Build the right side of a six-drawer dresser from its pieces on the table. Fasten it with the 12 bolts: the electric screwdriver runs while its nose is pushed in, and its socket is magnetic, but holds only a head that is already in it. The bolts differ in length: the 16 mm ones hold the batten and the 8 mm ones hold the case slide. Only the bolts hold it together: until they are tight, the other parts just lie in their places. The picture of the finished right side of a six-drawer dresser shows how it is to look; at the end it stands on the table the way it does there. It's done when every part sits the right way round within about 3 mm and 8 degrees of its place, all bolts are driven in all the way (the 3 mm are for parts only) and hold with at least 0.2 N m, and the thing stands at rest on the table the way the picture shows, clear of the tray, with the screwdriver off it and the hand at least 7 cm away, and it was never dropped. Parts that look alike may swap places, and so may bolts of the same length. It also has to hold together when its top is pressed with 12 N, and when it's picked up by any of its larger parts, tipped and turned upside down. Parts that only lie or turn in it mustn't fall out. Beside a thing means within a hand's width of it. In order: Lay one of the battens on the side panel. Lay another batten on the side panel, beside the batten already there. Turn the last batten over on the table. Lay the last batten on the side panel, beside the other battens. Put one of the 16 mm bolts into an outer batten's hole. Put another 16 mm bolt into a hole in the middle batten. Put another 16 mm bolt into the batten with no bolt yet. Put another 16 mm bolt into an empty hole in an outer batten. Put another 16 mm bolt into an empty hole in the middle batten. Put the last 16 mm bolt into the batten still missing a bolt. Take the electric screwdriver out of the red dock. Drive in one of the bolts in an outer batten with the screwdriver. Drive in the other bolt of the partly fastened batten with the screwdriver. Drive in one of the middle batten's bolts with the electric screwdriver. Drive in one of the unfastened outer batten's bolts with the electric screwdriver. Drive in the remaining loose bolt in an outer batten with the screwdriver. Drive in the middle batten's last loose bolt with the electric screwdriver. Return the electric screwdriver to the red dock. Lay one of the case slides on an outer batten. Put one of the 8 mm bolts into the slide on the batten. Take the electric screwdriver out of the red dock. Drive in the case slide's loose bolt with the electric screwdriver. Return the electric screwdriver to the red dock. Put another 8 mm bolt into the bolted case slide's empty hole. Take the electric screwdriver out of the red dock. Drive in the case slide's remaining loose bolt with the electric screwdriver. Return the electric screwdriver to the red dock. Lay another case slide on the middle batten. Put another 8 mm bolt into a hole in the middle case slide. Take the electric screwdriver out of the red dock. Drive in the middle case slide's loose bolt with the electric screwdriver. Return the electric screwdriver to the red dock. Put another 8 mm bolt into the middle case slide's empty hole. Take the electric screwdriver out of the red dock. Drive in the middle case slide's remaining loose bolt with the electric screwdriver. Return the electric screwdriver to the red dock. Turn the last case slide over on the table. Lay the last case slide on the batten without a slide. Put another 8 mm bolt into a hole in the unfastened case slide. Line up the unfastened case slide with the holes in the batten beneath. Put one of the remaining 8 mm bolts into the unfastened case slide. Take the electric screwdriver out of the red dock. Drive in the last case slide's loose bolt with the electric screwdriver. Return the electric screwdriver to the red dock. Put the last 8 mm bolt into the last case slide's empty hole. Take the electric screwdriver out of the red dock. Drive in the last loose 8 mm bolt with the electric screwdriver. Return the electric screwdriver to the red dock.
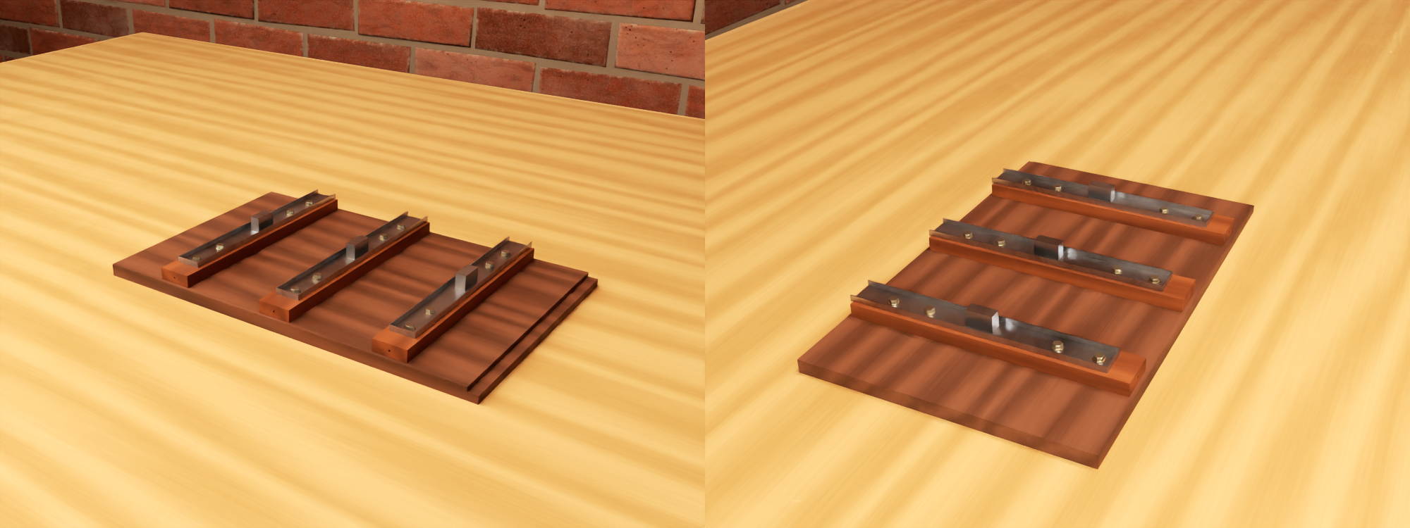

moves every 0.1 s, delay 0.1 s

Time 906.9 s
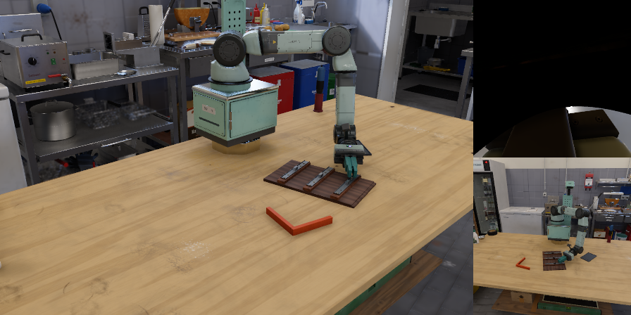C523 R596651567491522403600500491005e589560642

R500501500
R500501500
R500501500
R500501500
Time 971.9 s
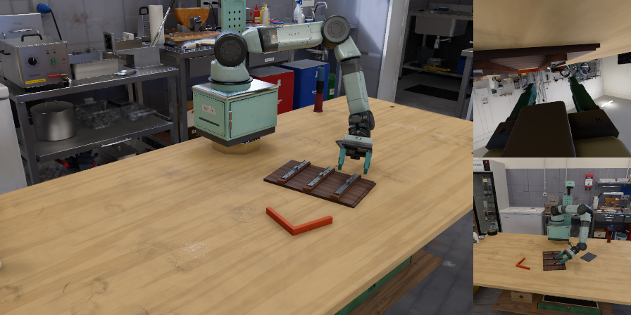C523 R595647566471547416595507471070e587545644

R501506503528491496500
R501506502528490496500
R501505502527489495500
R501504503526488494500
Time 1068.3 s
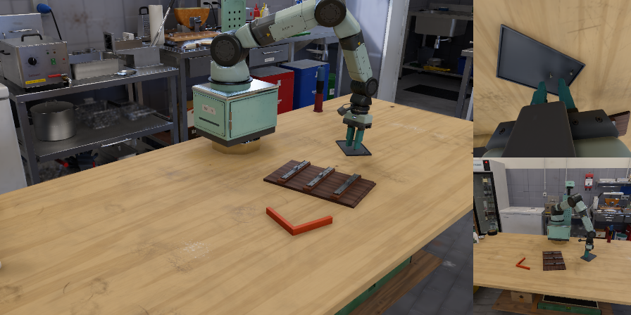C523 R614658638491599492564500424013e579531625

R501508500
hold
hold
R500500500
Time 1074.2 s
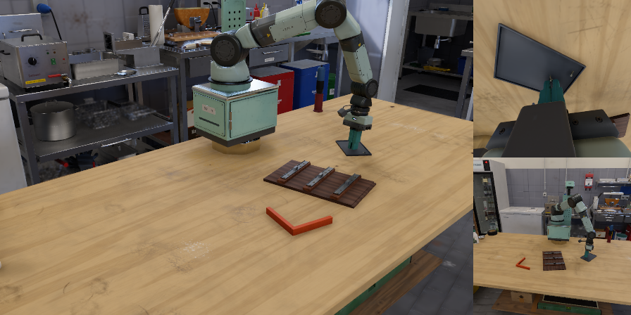C523 R614656637490599490565499424005e578529625

R491479459481499509500
R488484452478500512500
R486489451478501514500
R486491450479501516500e510520505
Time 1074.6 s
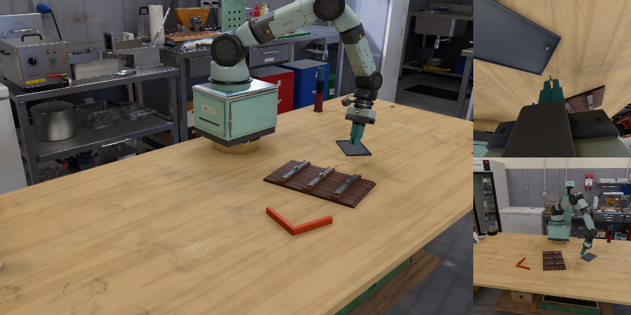C523 R609648619476590464566488426005e579528631

R487493451481502518500
R486497452481502520500
R486498455483502521500
R487497454484503522500
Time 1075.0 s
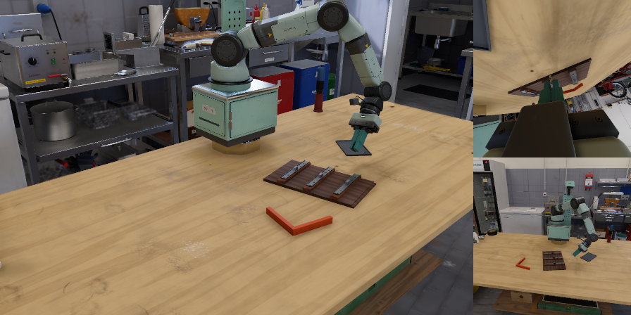C523 R604646598453567442568486428005e585542631

R488496454486504522500
R488497455487505522500
R488500457488505521500
R490504464491504519500
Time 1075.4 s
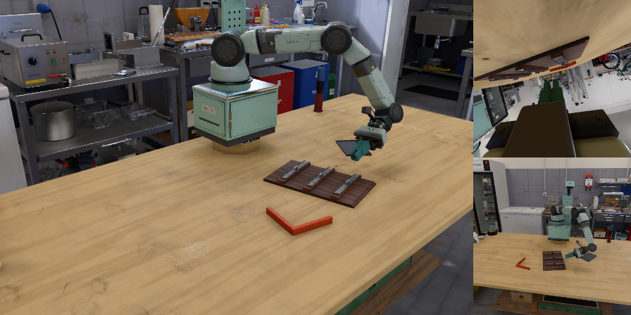C523 R598644578432535436566493425005e587564627

R491508471494504515500
R494511482496502509500
R497512489498501506500
R499511495
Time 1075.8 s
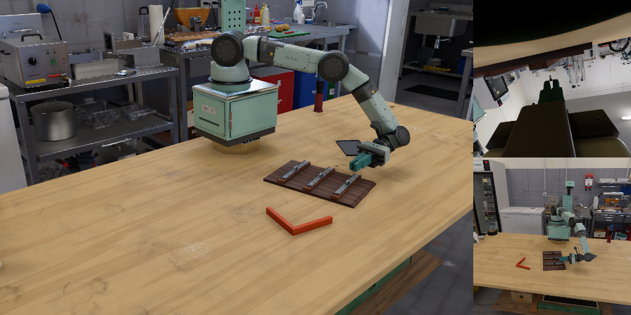C523 R595648568424516437563499423005e585583624

R500508498
R500504500
hold
hold
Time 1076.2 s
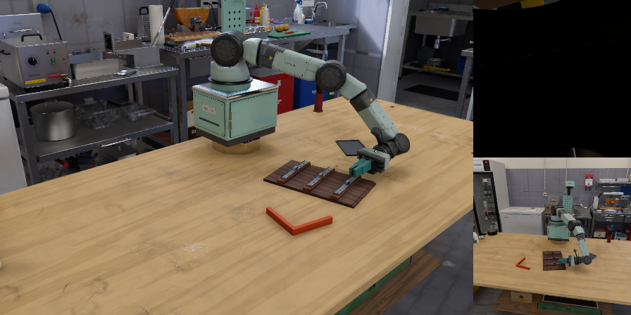C523 R595650567423515437563500423005e584586624

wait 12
R500501500
R500502501
R500502501
R500502500
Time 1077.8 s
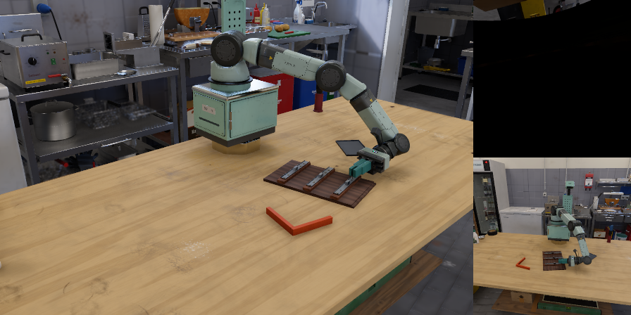C523 R595651567423515438563500423005e584586624

hold
R500501500
hold
hold
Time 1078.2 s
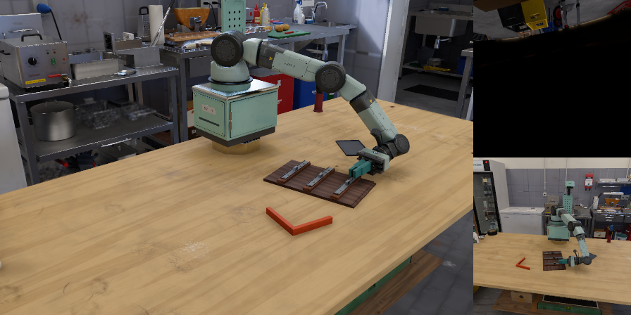C523 R595651567423515438563500423005e584587624

R500501500
hold
R500501500
hold
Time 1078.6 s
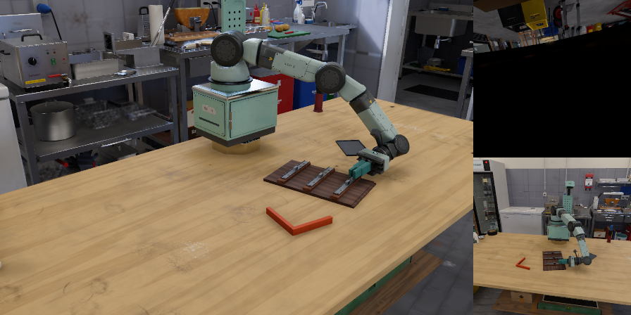C523 R595652567423515437563500423005e584587624

R500501500
hold
R500501500
hold
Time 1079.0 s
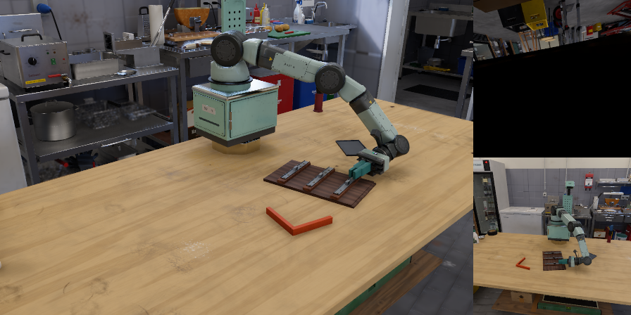C523 R595652567423515437563500423005e584588624

R500501500
R500501500
R500501500
hold
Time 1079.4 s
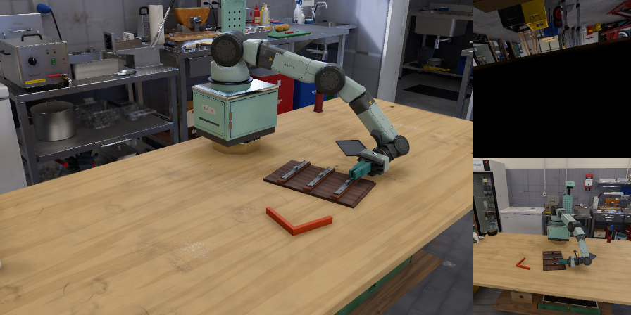C523 R595652567423515438563500423005e584588624

R500501500
hold
hold
hold
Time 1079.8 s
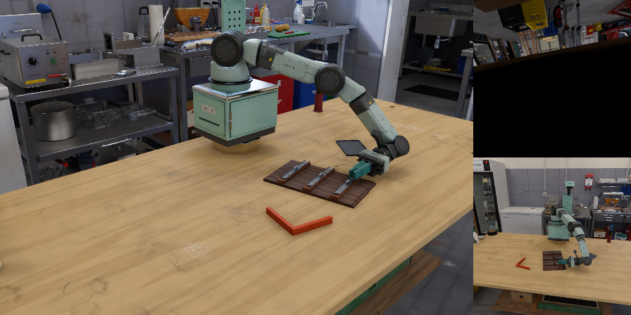C523 R595652567423514437563500423005e584589624

hold
hold
hold
hold
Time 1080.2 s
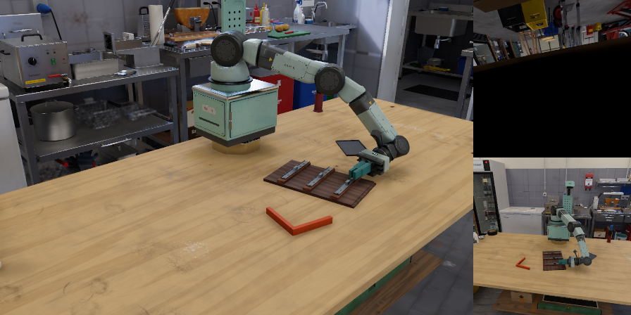C523 R595652567423514437563500423005e584589624

hold
hold
hold
hold
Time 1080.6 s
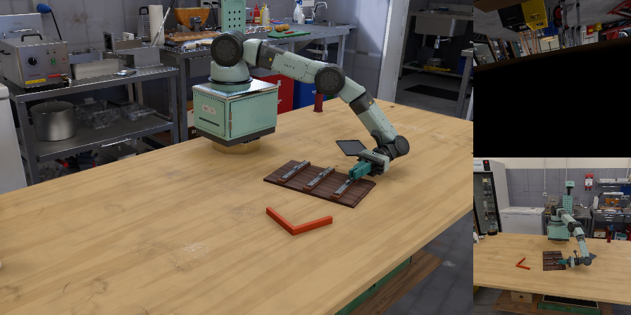C523 R595652567423514437563500423005e584589624

R499501500
hold
hold
hold
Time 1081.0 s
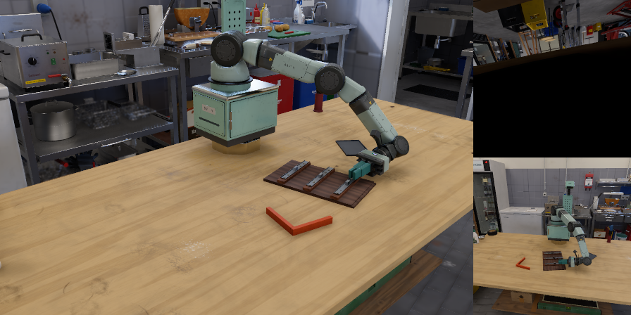C523 R595652567423515437563500423005e584588624

hold
R500501500
hold
hold
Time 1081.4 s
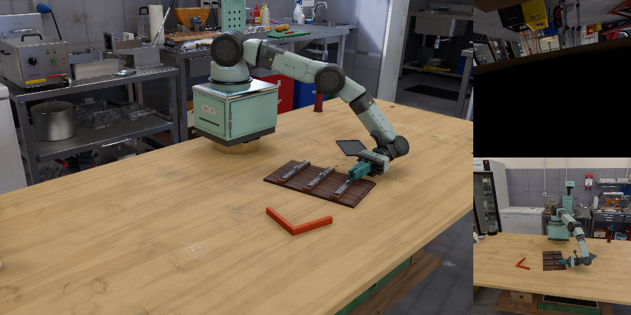C523 R595652567423514437563500423005e584589624

hold
hold
hold
hold
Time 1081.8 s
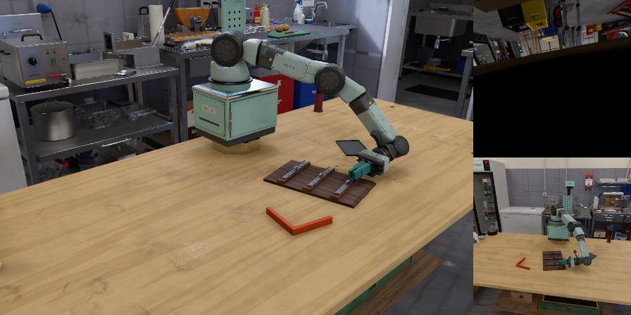C523 R595652567423514437563500423005e584589624

hold
hold
Re502500506
R500501500500500500490
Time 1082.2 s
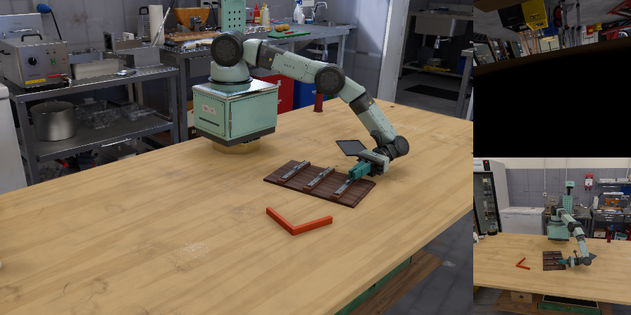C523 R595652567423515438563500422005e584589625

hold
R500500500500500500515
R500500500500500499511
hold
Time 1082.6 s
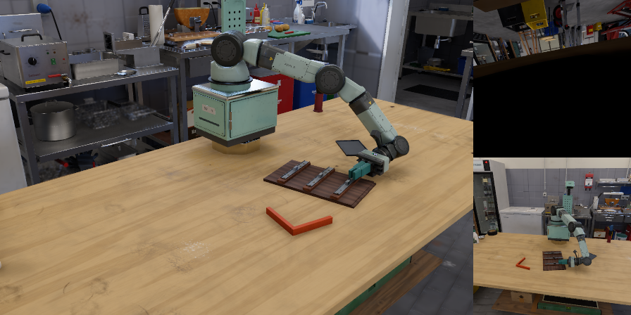C523 R595653567423515438563500422016e584589626

hold
hold
hold
hold
R500498500
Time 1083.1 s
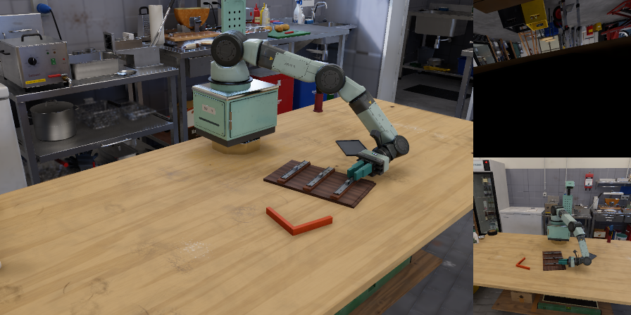C523 R595653567423515438563500422016e584588626

R500497500
R500496500
R501495500500500500510
R501495500
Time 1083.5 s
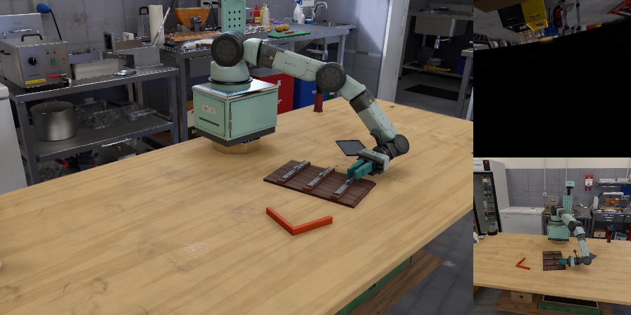C523 R595651567423515437563500422016e585586626

R500497500
R500498500
hold
hold
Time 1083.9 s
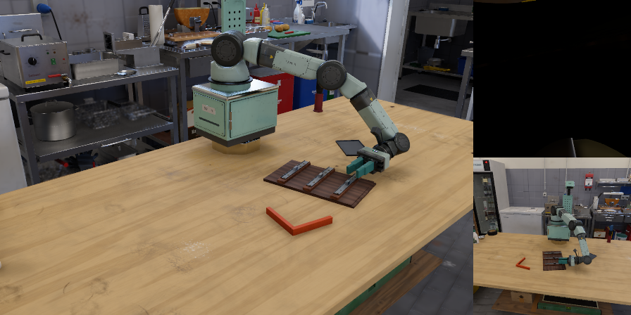C523 R595650567423515438563500422026e585585626

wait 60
R500498500
R499488500
R498476503499499499500
R501463510498499497500
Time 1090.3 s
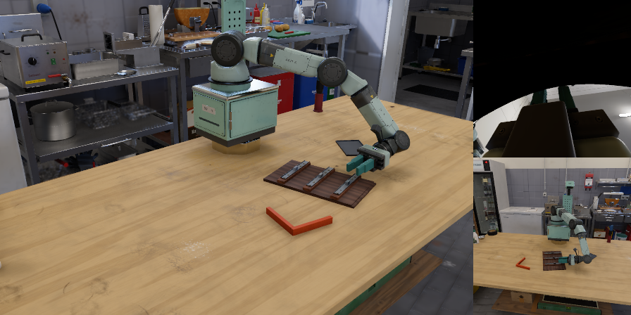C523 R595645567424515437564499423026e586578626

R504455518498498494536
R505456525496497490500
R504461531495496487500
R504466537494496484500
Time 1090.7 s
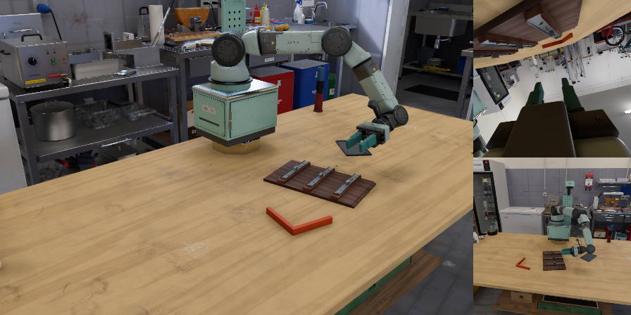C523 R596627577429521432566486426053e588552635

R504470541494496482500
R505476543495497481500
R505481544496497480500
R504484545496497479500
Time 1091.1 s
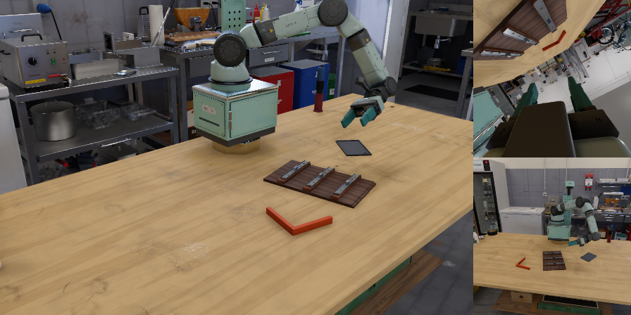C523 R598616596442535426563461432062e583531649

R503485545497498478500
R503486546498499478500
R503488548500499477500
R504490548501500476500
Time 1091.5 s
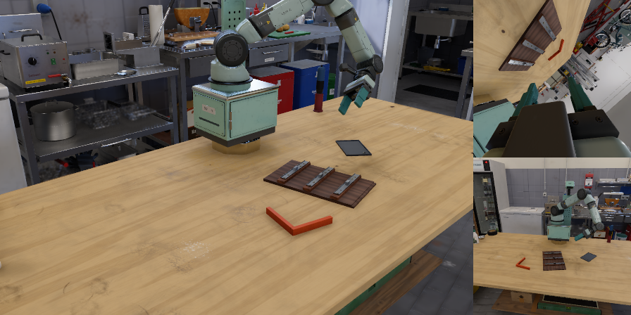C523 R599610616459550424548440435062e574516661

R505491547502501476500
R504492549503502477500
R503493549505503478500
R504494549507504479500
